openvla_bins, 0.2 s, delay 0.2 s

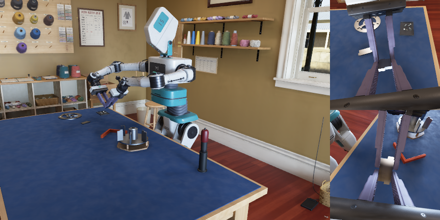R -420 -35 1941, 51 82 -27, -65 17 -74, 32. L -398 -45 1918, -56 55 62, 65 -18 74, 33. Base. Camera 622, 3 -97 -26

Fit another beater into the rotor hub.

128 128 128 128 128 128 121 128 128 128 128 128 128 45 128 128 128
